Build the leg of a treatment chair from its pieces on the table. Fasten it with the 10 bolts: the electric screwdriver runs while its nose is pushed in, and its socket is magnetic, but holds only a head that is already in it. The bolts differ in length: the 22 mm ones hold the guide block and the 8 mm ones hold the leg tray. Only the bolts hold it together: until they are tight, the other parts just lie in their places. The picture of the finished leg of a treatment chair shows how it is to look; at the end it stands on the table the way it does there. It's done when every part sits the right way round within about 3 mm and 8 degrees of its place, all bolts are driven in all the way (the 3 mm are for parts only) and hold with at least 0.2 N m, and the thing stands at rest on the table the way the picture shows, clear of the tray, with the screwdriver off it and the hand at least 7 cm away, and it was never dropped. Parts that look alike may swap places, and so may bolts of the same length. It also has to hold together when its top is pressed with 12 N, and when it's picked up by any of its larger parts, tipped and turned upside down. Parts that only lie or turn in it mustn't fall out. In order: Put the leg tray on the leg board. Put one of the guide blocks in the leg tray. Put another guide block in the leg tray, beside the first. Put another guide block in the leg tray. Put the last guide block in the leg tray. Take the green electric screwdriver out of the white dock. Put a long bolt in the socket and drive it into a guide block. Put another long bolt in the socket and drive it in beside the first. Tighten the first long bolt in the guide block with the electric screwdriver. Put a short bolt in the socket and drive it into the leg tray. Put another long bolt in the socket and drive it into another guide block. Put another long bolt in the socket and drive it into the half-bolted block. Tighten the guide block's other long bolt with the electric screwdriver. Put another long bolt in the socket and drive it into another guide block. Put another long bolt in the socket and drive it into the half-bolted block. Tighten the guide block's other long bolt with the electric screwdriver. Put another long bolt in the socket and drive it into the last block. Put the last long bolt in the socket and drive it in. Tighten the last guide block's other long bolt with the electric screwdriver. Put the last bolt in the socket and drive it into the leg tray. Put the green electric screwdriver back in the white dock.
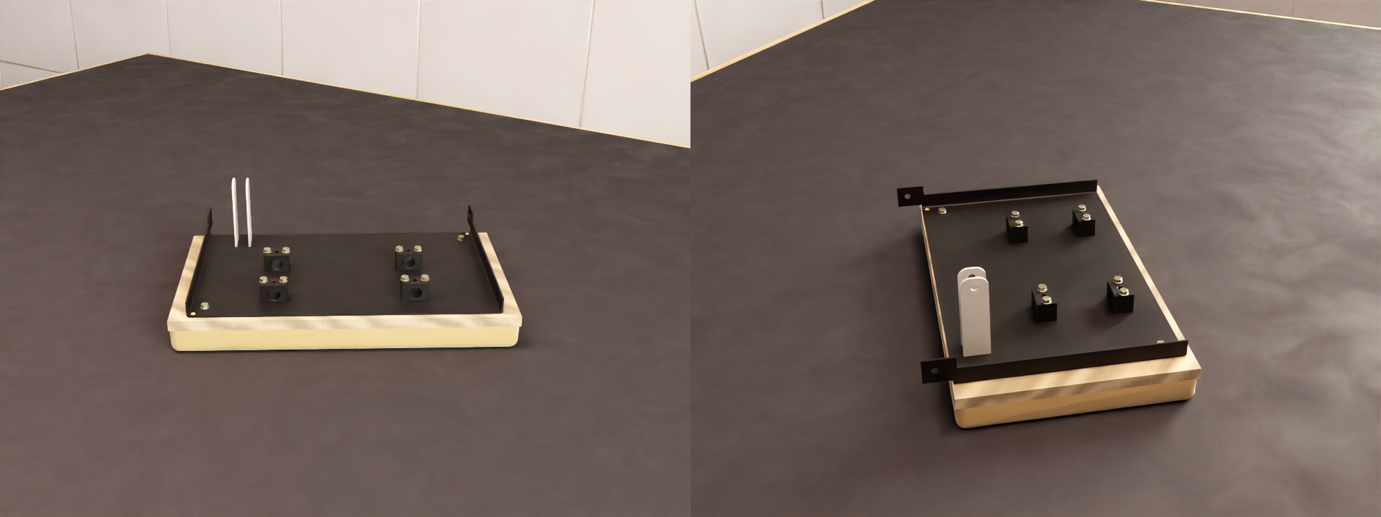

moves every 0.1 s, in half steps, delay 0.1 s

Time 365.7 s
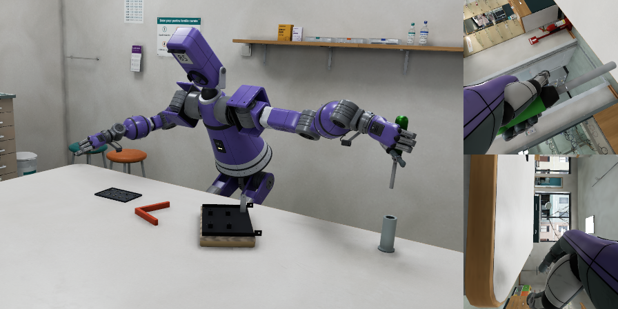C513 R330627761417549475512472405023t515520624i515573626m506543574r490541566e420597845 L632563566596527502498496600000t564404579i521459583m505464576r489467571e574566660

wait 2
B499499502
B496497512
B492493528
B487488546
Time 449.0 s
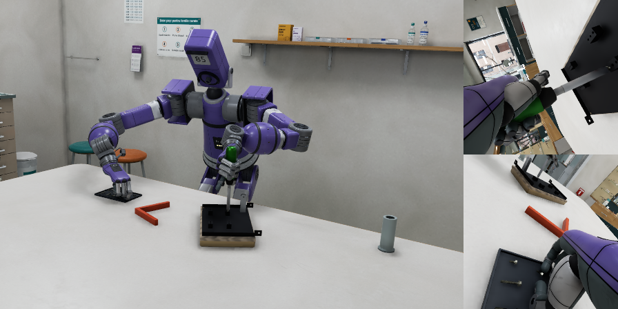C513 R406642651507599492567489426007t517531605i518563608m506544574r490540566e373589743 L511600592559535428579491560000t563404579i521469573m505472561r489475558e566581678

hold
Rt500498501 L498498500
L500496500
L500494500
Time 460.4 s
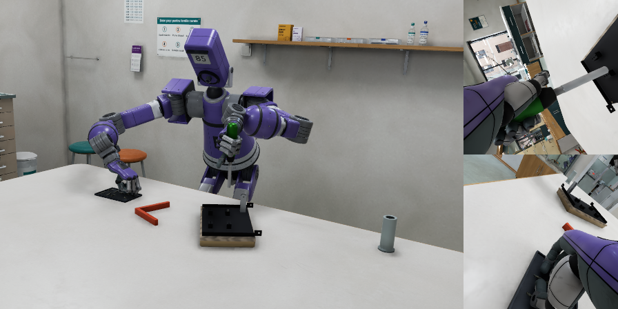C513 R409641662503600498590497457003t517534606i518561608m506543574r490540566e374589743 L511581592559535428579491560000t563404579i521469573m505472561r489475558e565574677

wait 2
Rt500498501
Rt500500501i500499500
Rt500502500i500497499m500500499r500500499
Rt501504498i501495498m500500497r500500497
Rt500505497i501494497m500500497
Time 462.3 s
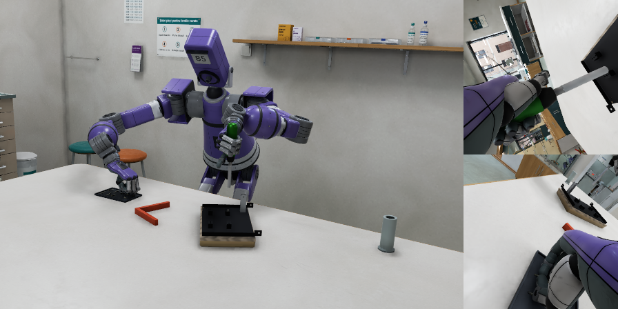C513 R409642663504600498590496457000t518541605i519554607m507543573r490540564e374589743 L511581592559535428579491560000t563404579i521469573m505472561r489475558e565574677

Rm500500497r500500497
Rm500500497r500500497
Rm500500497r500501498
Rr500501498
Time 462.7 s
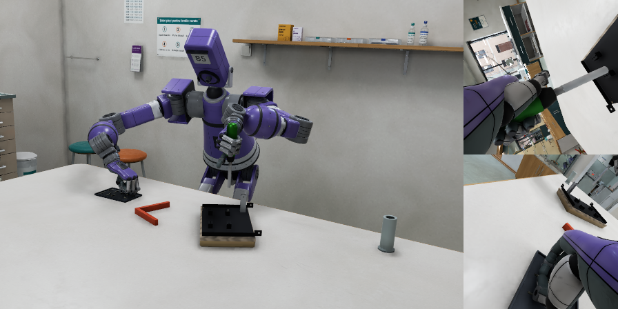C513 R409642663504600498590496457000t518541605i519554607m507543568r490541560e374589743 L511581592559535428579491560000t563404579i521469573m505472561r489475558e565574677

Rm500500498
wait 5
R498504502
R498500502m500501499r500501499
R498498502t501502500
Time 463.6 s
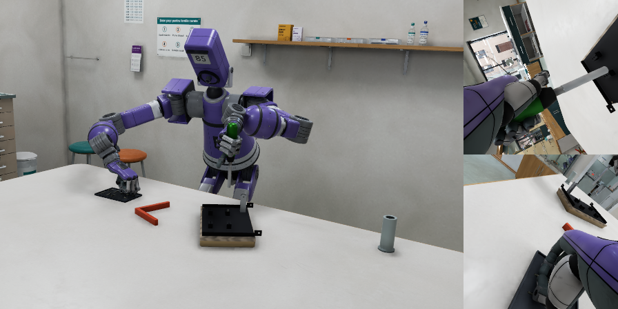C513 R409642663504600498590496457000t518541605i519554607m507544567r490542559e373589743 L511581592559535428579491560000t563404579i521469573m505472561r489475558e565574677

R498492500t500501500
R500486500i500498499
R500486500r500499500
R498490500m500500501r500499501
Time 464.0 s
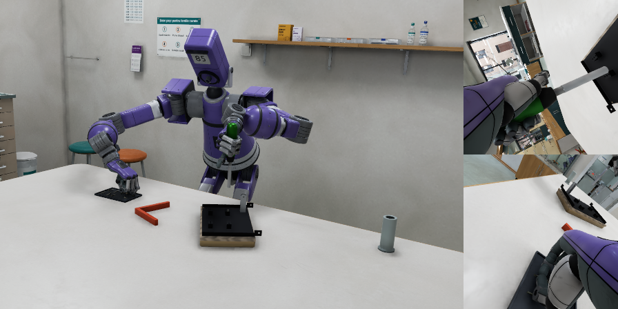C513 R409640663503600499590496457000t518540606i519553607m507544566r490542559e373588743 L511581592559535428579491560000t563404579i521469573m505472561r489475558e565574677

R498496500
hold
Rm500499501r500500501
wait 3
Ri500499499
hold
Rm499500501
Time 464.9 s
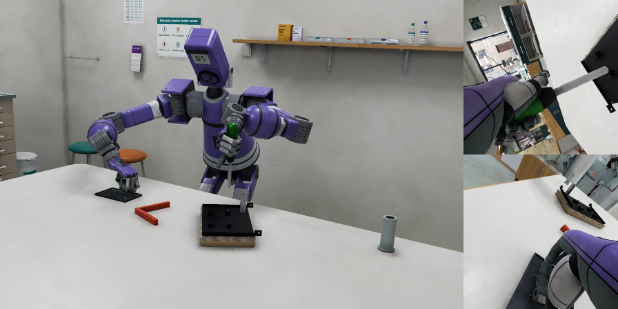C513 R409639663503600499590496457000t518540606i519554607m507543568r490541560e373588743 L511581592559535428579491560000t563404579i521469573m505472561r489475558e565574677

hold
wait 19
R502492500 L496498503501502506500
R502482500500496502500e495486497 L493498507502506514500
R506458497497486505500 L485496517503510530500e524500512
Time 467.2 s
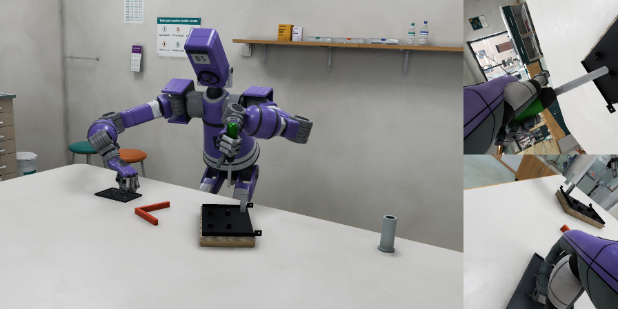C513 R409638663503600499590496457000t518541606i519554607m506543568r490541560e373587743 L511581592558537427580493560000t563404579i521469573m505472561r489475558e566574677

R511440494493474507500 L476496528505516544500
R520430488490458510500 L463496535509518551500
R528436485488444514500t501500500 L452508541513520555500
R533446480484438515500 L442514540513520555500
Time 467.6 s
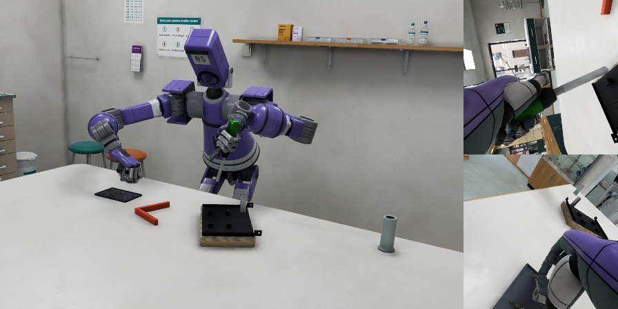C513 R411626661498600493598500478000t518541606i519554607m506543568r490541560e375581736 L504582598535555424585515551000t563404579i521469573m505472561r489475558e572576681

R535460478482436515500 L438520539513520553500
R537472478480436512500t500501500e536478451 L430528540515520550500
R538480475479436510500 L424534541516518548500
R538488475477436506500 L418542540518518546500
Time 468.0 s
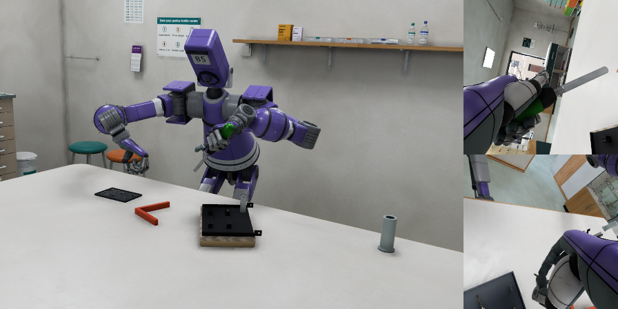C513 R418619656495597478597510523000t518540606i519554607m506543568r490541560e382577726 L489587606502569428581541542000t563404579i521469573m505472561r489475558e573582683

R540494475476436504500 L417548538518518544500
R542494471476434502500 L417556538517516540500e476554502
R544496470478436500500 L423560535516514534500
R546498472479442497500 L430562532513510526500
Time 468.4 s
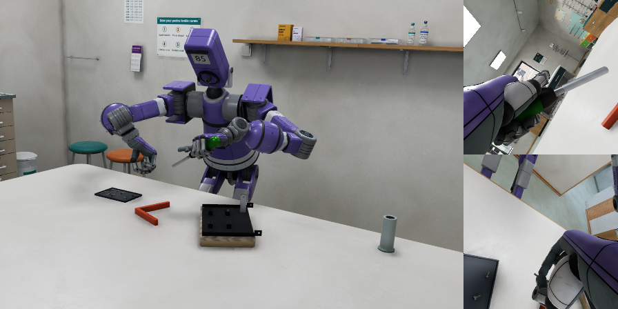C513 R427617649507592462577519561000t518540606i519554607m506543568r490541560e391576718 L471598615473574438571558540000t563404579i521469573m505472561r489475558e568593684

R542500475483454497500 L447554523509506517500
R531498480489470498500 L465542518
R518498489496486499500 L482524511
R509498494 L493510507500502500500
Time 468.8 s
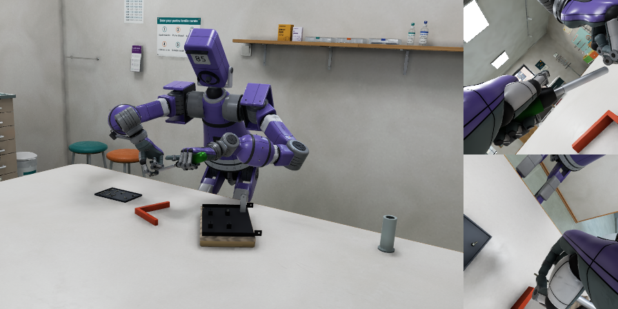C513 R435616644520588457557525579000t518541606i519554607m506543568r490541560e398576713 L461608620463574444566563540000t563404579i521469573m505472561r489475558e563602685

Re500492498 L498502502
R500500500498500500500
hold
hold
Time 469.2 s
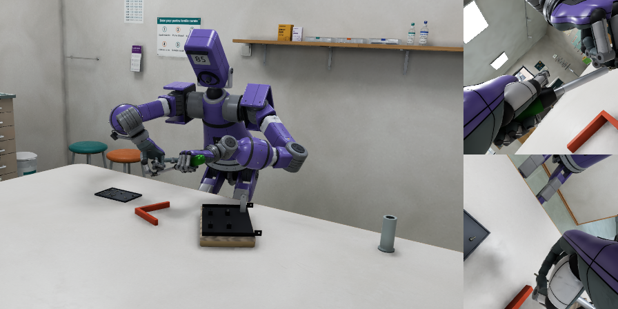C513 R436616644520588457556526579000t518541606i519554607m506543568r490541560e398575712 L461609620463574444566563540000t563404579i521469573m505472561r489475558e563602685

hold
hold
R500500500
Ri500499500
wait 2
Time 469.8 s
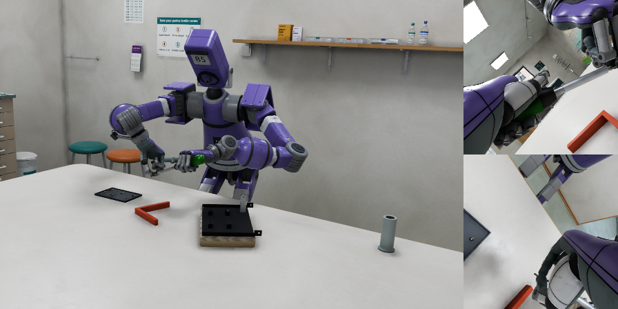C513 R436616644520588457556526579000t518541606i519553607m506543568r490541560e398575713 L461609620463574444566563540000t563404579i521469573m505472561r489475558e563602685

hold
hold
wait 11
Rt499501499
hold
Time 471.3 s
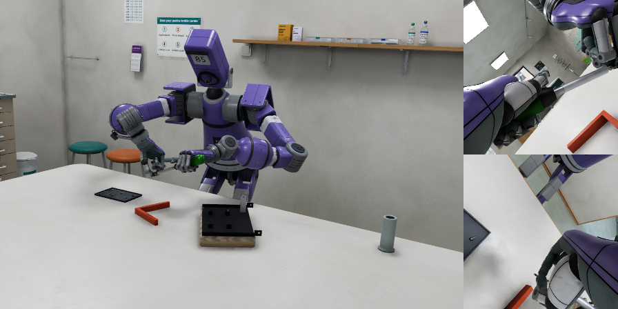C513 R436616644520588457556526579000t518541606i519553607m506543568r490541560e398575713 L461609620463574444566563540000t563404579i521469573m505472561r489475558e563602685

hold
R500498500
hold
hold
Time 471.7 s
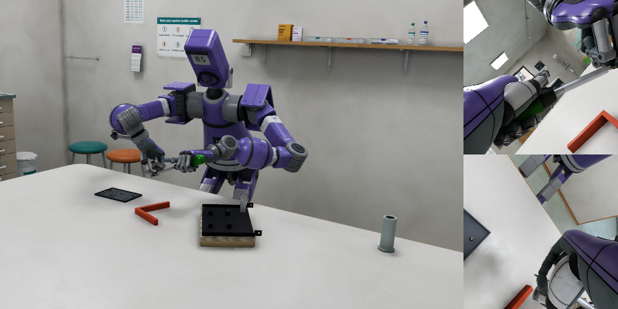C513 R436616644520588457556526579000t517541606i519553607m506543568r490541560e398575712 L461609620463574444566563540000t563404579i521469573m505472561r489475558e563602685

R500502500
hold
R500500502
hold
hold
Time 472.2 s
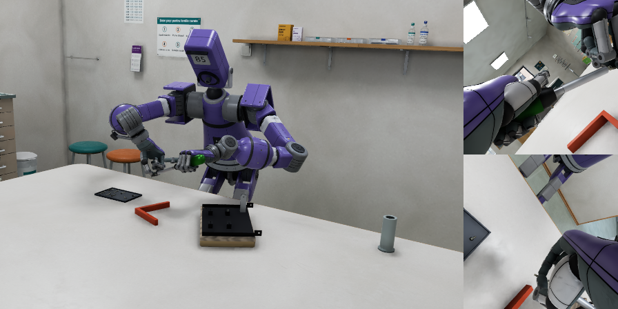C513 R436616644520588457556526579000t517541606i519554607m506543568r490541560e397575713 L461609620463574444566563540000t563404579i521469573m505472561r489475558e563602685

R502498500500498502500t501504498i501496498r500500501
R506496499502492510500t501508496i501493496m500501499r500500499
R512494498502490514500t502511493i502490494m500501498r500501498
R514494500502490512500m500500497r500501497
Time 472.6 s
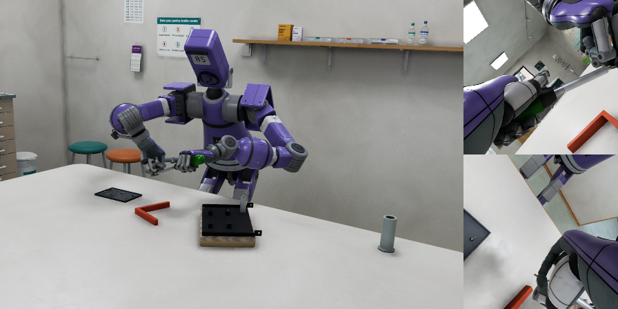C513 R436616644518589458552527581000t518541606i519553607m506544568r490542560e400573711 L461609620463574444566563540000t563404579i521469573m505472561r489475558e563602685

R510494498501492508500m500500497r500501497
R508494499m500500497
R510494496500500502500m500501498
R513494496
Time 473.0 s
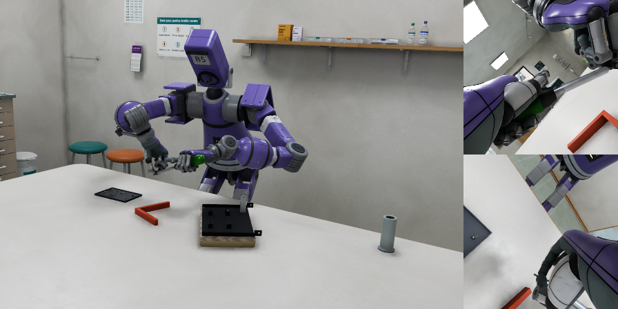C513 R438615644516590460547529583000t519541606i519553607m506544564r490543557e403572709 L461609620463574444566564540000t564404579i521469572m505472561r489475558e563602685

R513494496m500501499r500500499
R513494496
R513494494
R513494494
